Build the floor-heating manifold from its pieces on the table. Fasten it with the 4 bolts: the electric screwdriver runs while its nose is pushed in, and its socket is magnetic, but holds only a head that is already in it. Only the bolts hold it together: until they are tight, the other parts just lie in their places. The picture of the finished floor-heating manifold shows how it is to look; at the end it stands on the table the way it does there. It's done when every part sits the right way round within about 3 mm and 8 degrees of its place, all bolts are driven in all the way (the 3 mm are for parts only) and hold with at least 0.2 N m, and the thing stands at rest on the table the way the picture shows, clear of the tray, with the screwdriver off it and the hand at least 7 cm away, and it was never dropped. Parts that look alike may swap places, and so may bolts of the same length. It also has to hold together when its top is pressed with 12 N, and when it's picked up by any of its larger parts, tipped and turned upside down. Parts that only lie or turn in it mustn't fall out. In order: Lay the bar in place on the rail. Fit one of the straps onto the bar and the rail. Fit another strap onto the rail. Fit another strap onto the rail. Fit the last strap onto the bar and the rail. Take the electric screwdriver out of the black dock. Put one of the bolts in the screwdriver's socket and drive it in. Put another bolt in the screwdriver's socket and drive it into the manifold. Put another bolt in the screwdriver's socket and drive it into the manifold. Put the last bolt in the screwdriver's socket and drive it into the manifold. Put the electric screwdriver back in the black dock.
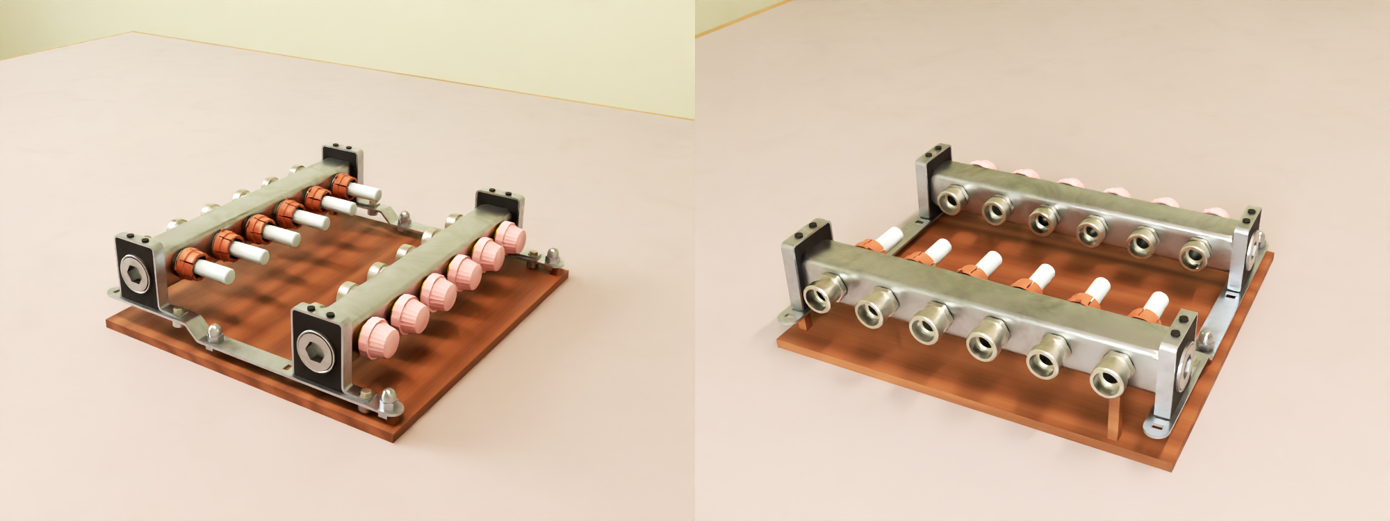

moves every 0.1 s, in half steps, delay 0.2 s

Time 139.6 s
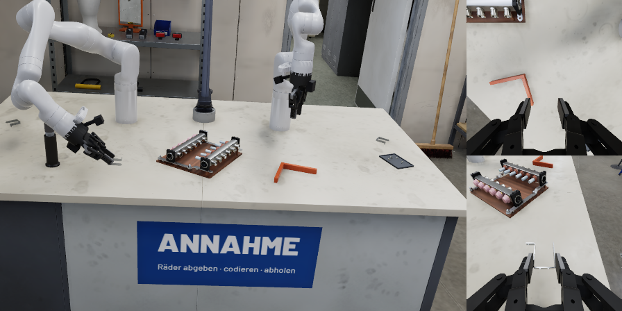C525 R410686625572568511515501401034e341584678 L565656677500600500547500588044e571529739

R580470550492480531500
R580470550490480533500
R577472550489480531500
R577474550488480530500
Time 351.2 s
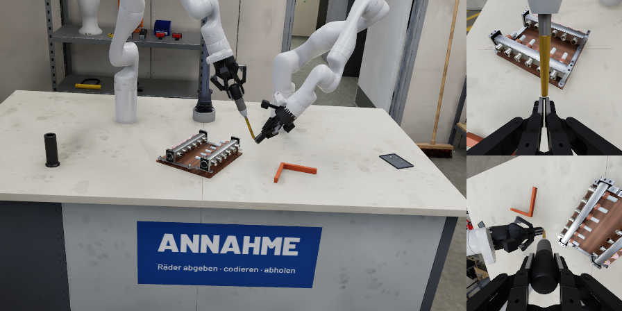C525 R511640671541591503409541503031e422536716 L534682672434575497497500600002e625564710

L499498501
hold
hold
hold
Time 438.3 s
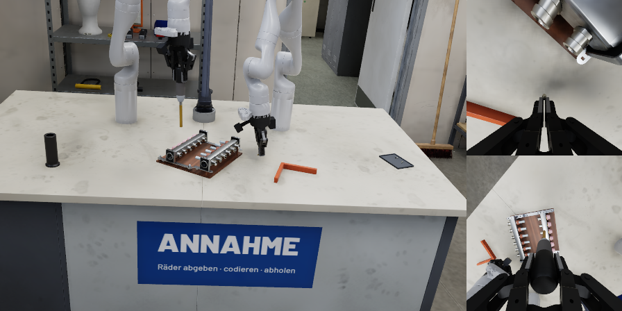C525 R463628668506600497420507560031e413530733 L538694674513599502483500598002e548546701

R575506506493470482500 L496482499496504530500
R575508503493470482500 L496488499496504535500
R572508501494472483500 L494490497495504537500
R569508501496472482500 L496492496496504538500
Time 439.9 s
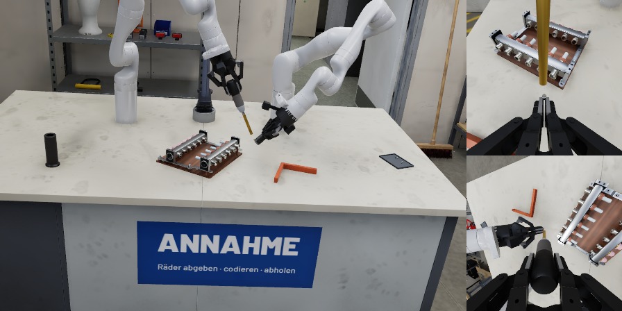C525 R508637671542591502409542503031e421535720 L534683672431573497496500600002e634572711

hold
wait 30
R501500501
R501502501
R504506501500498500500
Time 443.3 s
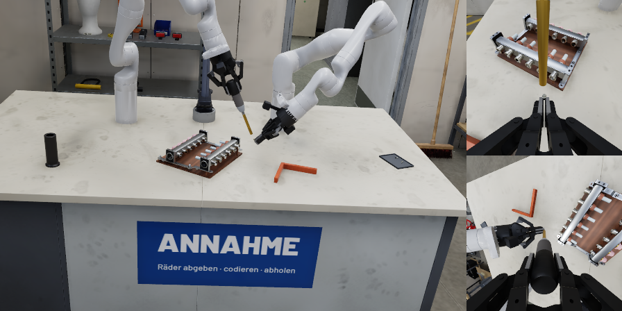C525 R508636670542591502409542503031e421535720 L534682672431572497496500600002e636574711

R507512501
R509516503
R507516501
R506512500
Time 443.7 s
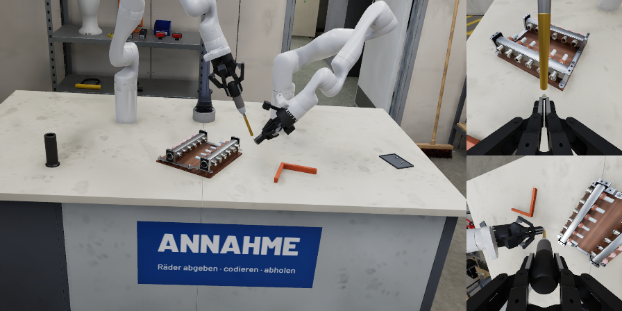C525 R509639671542591503409542503031e422535719 L534682672431572497496500600002e636574711

R504508499
R504504501
R501502501
hold
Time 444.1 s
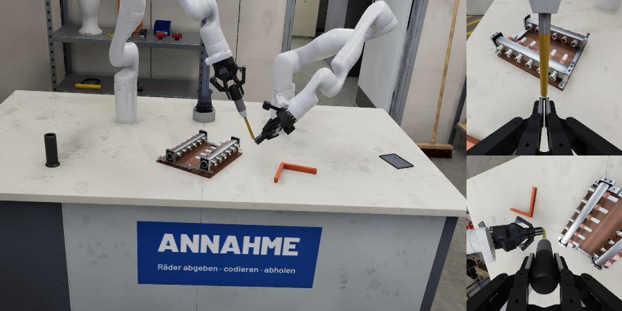C525 R511641671542591502409542503031e423536718 L534682672431572497496500600002e636574711

hold
hold
R500498500
hold
hold
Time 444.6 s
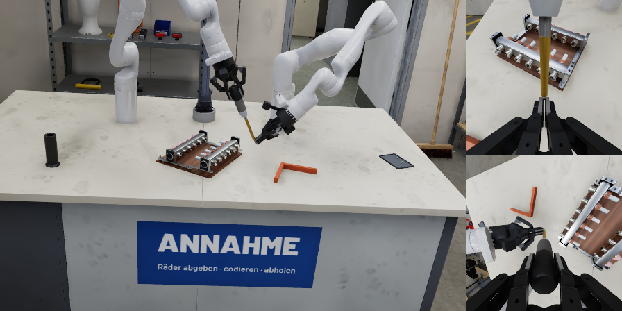C525 R511642671542591502409542503031e423536718 L534683672431572497496500600002e636574711

hold
hold
R500500500506510500500
R500500500511522500500
R500500500513528501500
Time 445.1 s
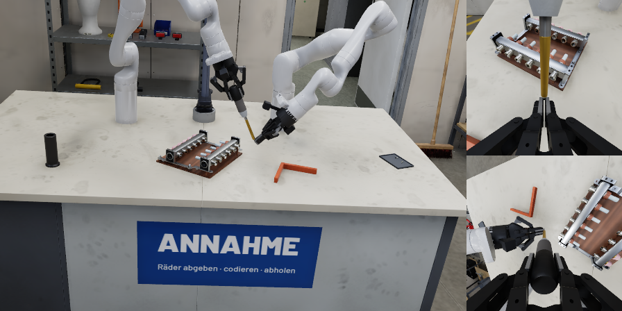C525 R511641671542591502409542503031e423536718 L534682672431572497496500600002e636574711

R500498503513528501500
R500498503513530501500
R500500500514530500500
R500500500516530501500
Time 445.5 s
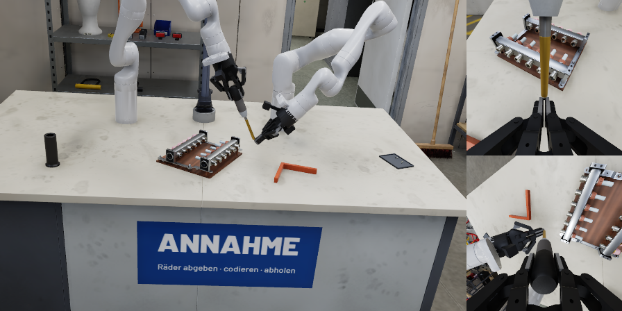C525 R511642671542591502412540525031e424536719 L534683672431572497496500600002e636574711

R500498500516530501500
R501498501514530500500
R500500500514528500500
hold
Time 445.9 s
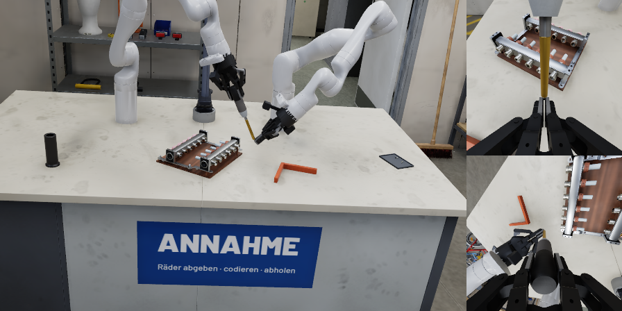C525 R511642671542591502420536549031e426536720 L534683672431572497496500600002e636574711

R503500500500496500500
R503502500497490500500
hold
L500498500
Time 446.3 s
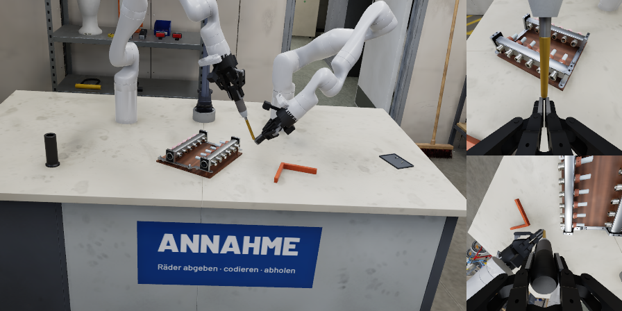C525 R511642671542591502424534555031e426536720 L534683672431572497496500600002e636574711

R500500503 L500498500
hold
hold
hold
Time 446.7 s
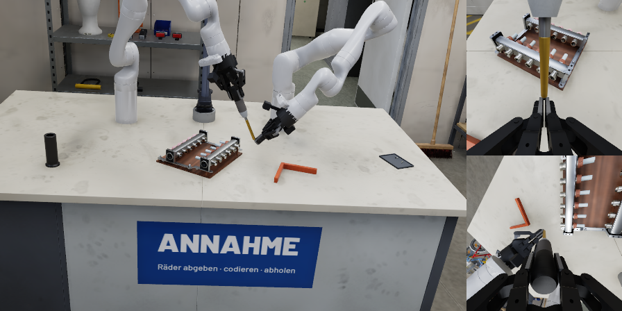C525 R511642671543590503423535554031e426536720 L534683672431572497496500600002e636574711

R500500500500500500500
R500500500506510500500
R499498501511520500500
R500498500514528500500
R500496500514530500500
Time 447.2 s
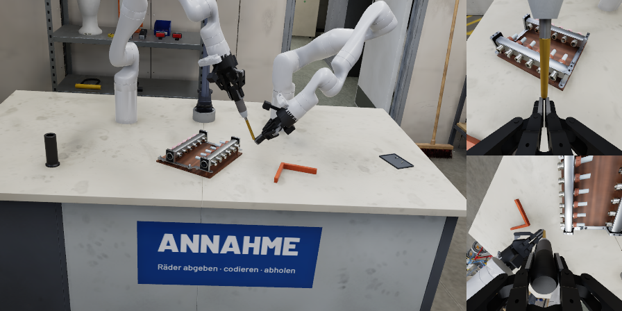C525 R511642671543590502426533559031e426536720 L534682672431572497496500600002e636574711

R500496500516530501500
R500496500516528501500
R500496500516528501500
R500498500514530500500
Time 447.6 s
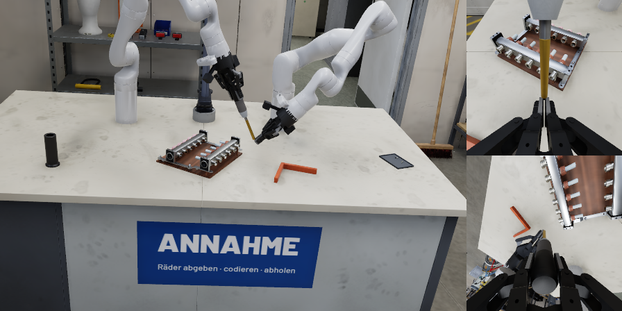C525 R511642671543590502441526576031e427536721 L534682672430572497496500600002e636574711

R499498501514530500500
R499498501514528500500
R500498500508514500500
R501500499500496500500
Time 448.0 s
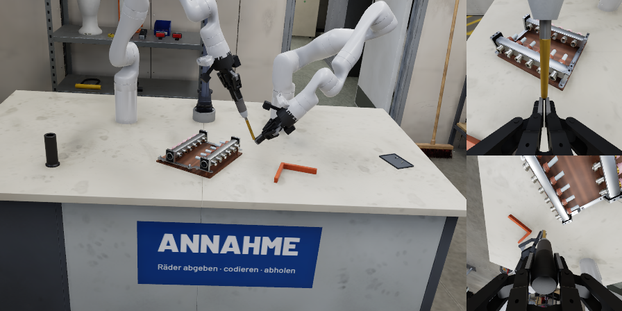C525 R511642671543590501459518590031e428536723 L534682672430572497496500600002e636574711

R501500499497490500500
hold
hold
hold
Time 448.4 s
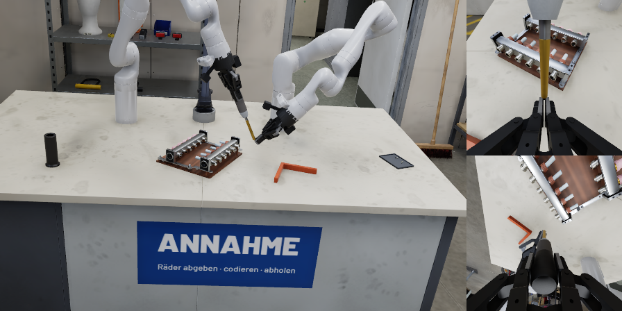C525 R511642671543590502459517590031e429536722 L534682672431572497496500600002e636574711

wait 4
R499498501496490499500
R499496501490478499500
R499494501487470499500
R500496500486470500500
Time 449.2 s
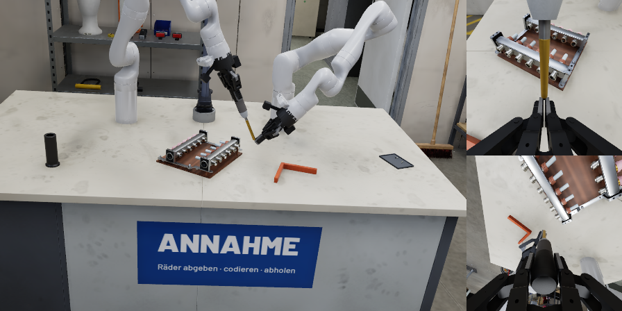C525 R511642671543590502457518588031e428536722 L534682672431572497496500600002e636574711

R500498500487470499500
R499498499487470499500
R499498499493484499500
R501500501501504501500
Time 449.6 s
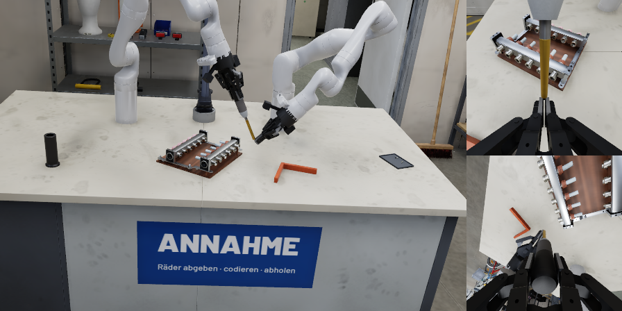C525 R511642671543590502439527575031e427536721 L534682672430572497496500600002e636574711

R501500501506510500500
hold
hold
hold
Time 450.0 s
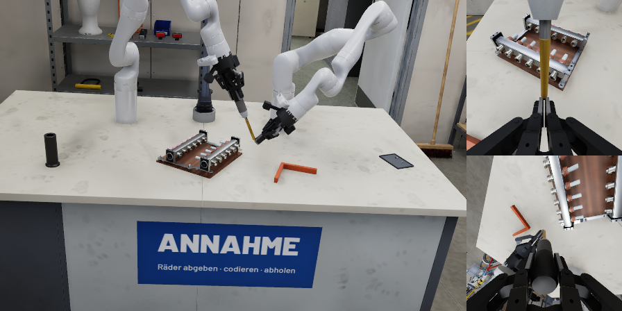C525 R511642671543590502437528572031e427536721 L534682672431572497496500600002e636574711

hold
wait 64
L500500500500500500514
L500500500500500500508
hold
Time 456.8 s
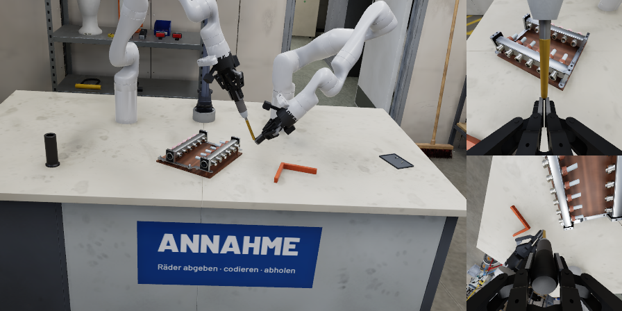C525 R511642671543590502437528573031e427536721 L534682672431572497496500600002e636574711

hold
hold
hold
hold
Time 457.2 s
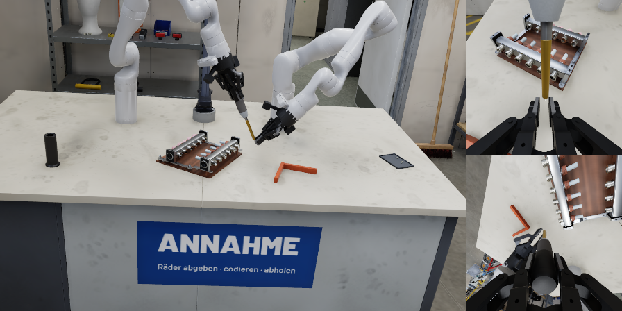C525 R511642671543590503437527573031e427536721 L534682672431572497496500600014e636574711

L500502500
L503502500
R496496499 L510502501
R491492497499500501500 L521500501
R474488495499500504500 L533492501
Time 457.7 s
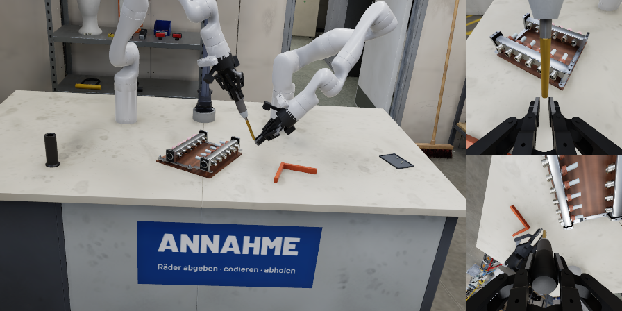C525 R511642671543590503437528573031e427536721 L534683672431572497496500600014e636574711

R456484491499498507500 L541484501500496500497
R433486482500498511500 L551484494501490496500
R419488480500498514500 L559490485501482493500
R411494480499498518500 L566496478501474490500
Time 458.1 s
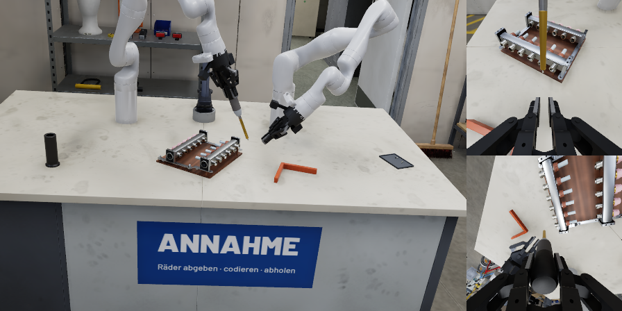C525 R504640669539592502436526572031e425535722 L542681672431572496494500600010e639573717

R409494478499498518500 L569500478503468489500
R411496477499498518500 L571502482504466487500
R409496473499498518500 L571504485504464487500
R412496476500498520500 L569506489504464487500
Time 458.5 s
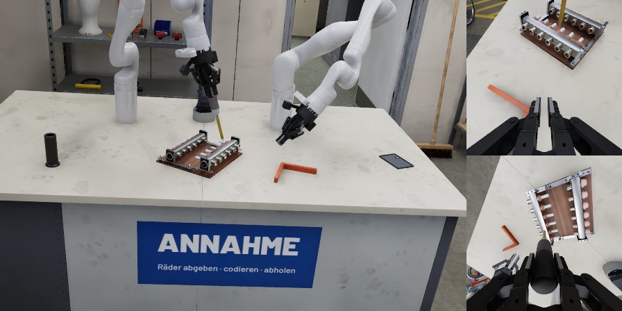C525 R483639664526597502432517571031e420533724 L557680667440578482471500596011e637564729

R411496474500498520500 L566508492504464487500
R409496476499496518500 L568506494507464487500
R411494474496498518500 L568504496508464489500
R421496478497498517500 L568502496508464489500
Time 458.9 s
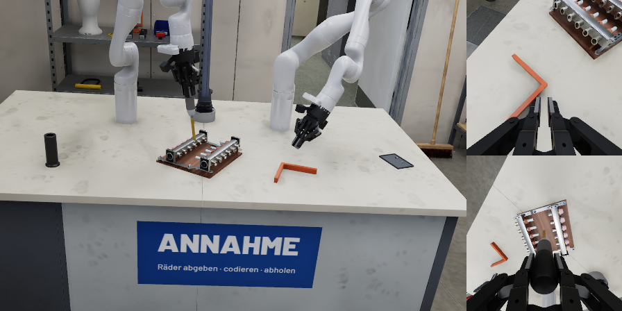C525 R467638660514599502429508570031e419533724 L570681666451583472450500587011e633558734

R430504482499498516500 L568504499508464489500
R452520486500498511500 L566502501508466489500
R476536493 L568504505510464490500
R493546499500500503500 L568504505511464491500
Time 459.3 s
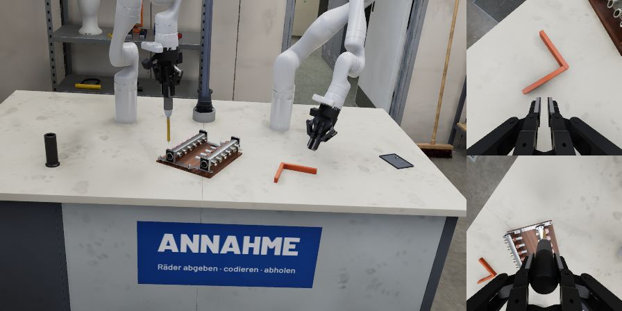C525 R450638656503600501427502569031e417533724 L584682665466588467429499571011e625550737

R497544500 L567504506511464491500
R500532500 L565504508511466491500
R501520499 L565504511513466493500
R501508499 L568504511511464494500
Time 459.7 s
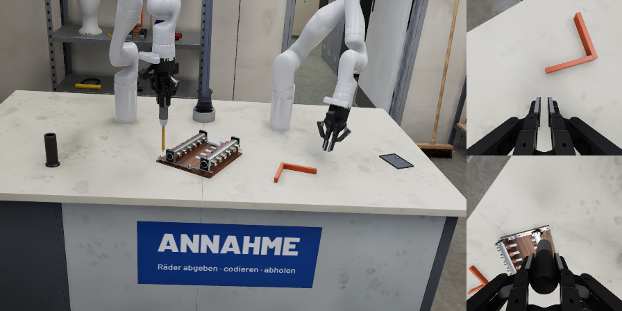C525 R449647655501600501427500568031e418534721 L598683666480592467413499550011e616545736

L567502512511464494500
L564502515513464496500
L564502515514466497500
L565502516514466497500e468496464
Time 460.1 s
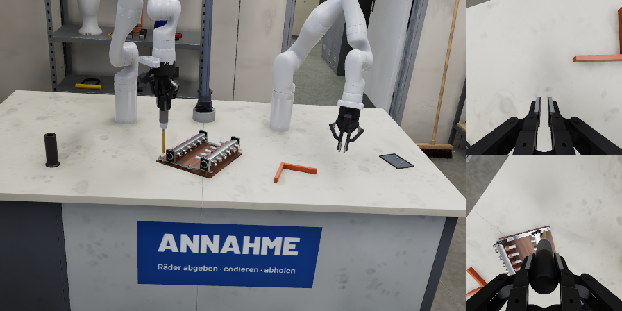C525 R449650655501600501427500568031e419534719 L612684669491595471403499526011e609542733

L562504516514464497500
L561506518516464498500
L562506519514464500500
L564506523514466500500
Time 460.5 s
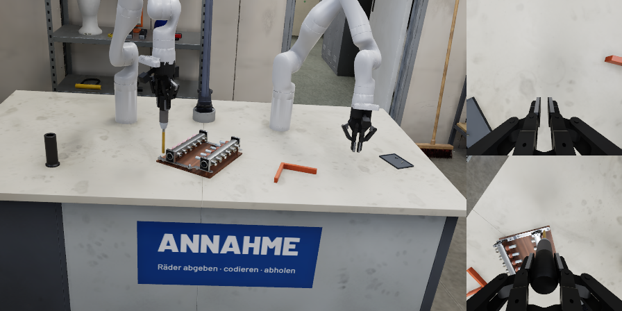C525 R449649655501600501427500568031e419534720 L626684672499598479400499500011e604541727

L564504523513466501500
L563506528514464503500
L561502526514464503500
L560502528513466504500
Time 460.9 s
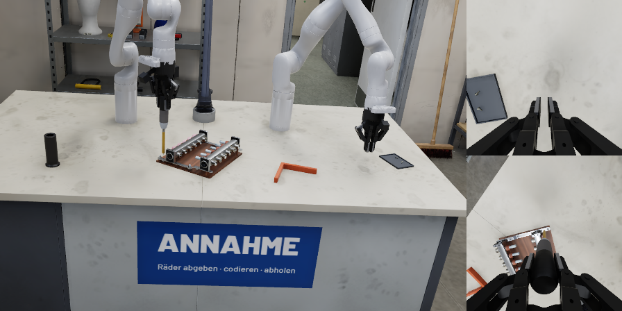C525 R449649655501600501427500568031e419534720 L639685676502599489403499475011e604544721

L560504530511466506500
L560506533513464507500
L558506535513464507500
L558504538511464508500
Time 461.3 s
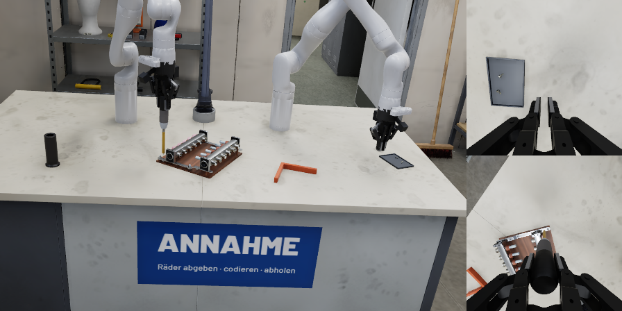C525 R449649655501600501427500568031e419534720 L652686682500600498413499451011e608548716

L558504540510466507500
L554508542509468508500
L547514540509470508500
L534522531506478506500
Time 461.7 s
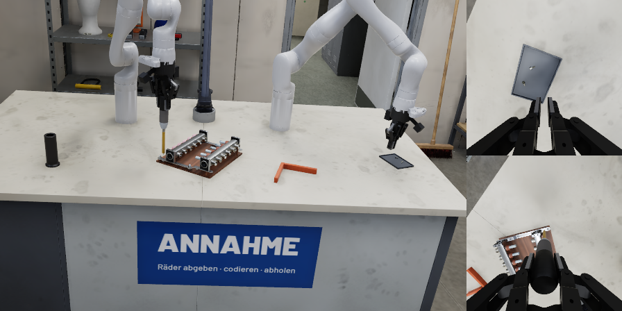C525 R449649655501600501427500568031e419534720 L664687690494600505429500430011e616554712

L520528517503488503500
L509526508
L503518503
hold
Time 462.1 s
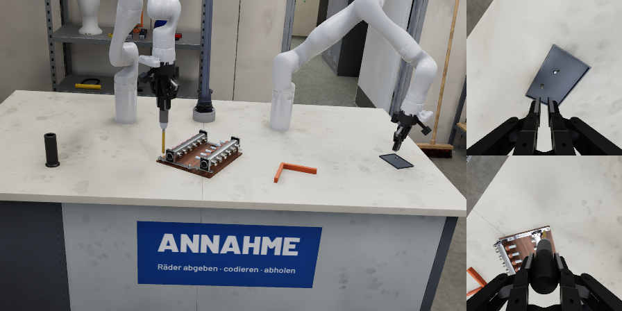C525 R449649655501600501427500568031e419534720 L670692696489599508439500421011e624562711

L499504499
hold
hold
hold
hold
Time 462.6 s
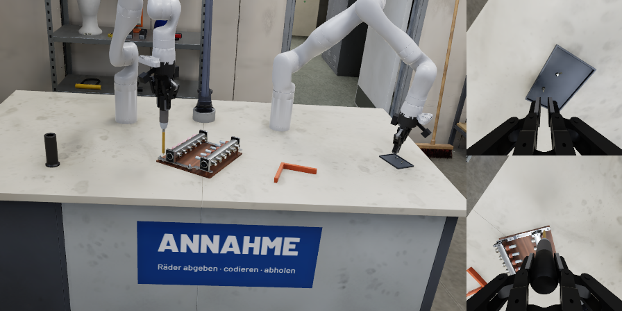C525 R449649655501600501427500568031e419534720 L670693696489599508439500421011e625562711

hold
hold
hold
hold
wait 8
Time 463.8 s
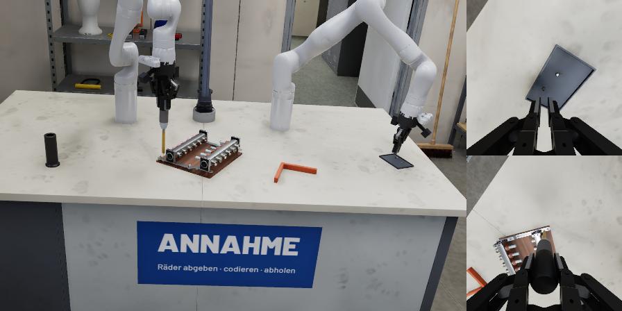C525 R449649655501600501427500568031e419534720 L670693696490599508439500421011e624562711

hold
hold
hold
hold
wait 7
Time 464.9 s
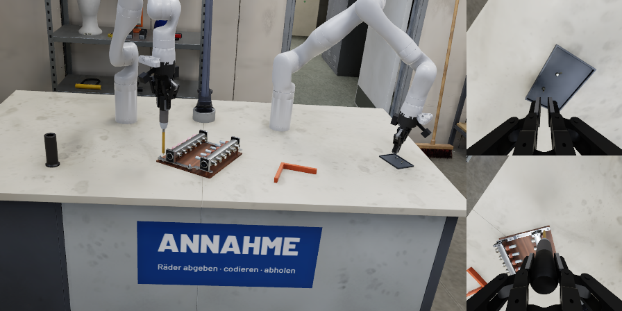C525 R449649655501600501427500568031e419534720 L670693696489599508439500421011e624562711

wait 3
R500500500
R501502501
R500508503
R500512503
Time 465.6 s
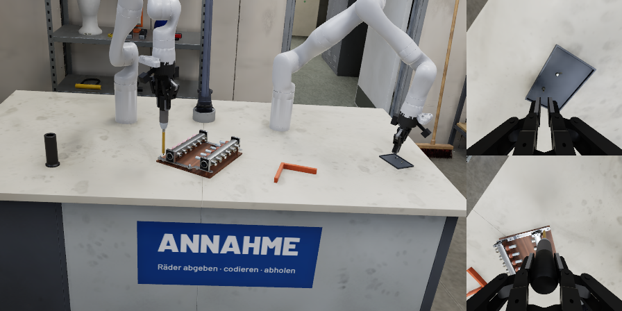C525 R449650655501600501427500568031e419534720 L670693696489599508439500421011e624562711

R499512501
R499510501
R499508501
R500506500
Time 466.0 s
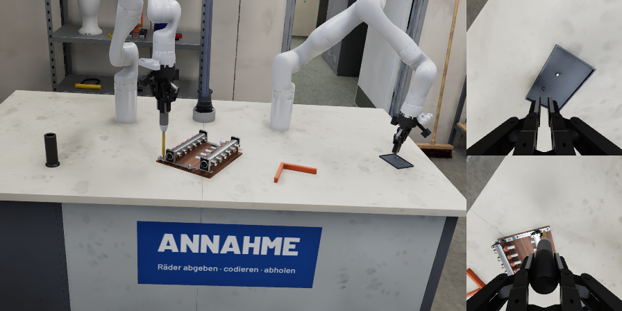C525 R449652656501600501427500568031e419535719 L670693696489599508439500421011e624562711

hold
R501502499
hold
hold
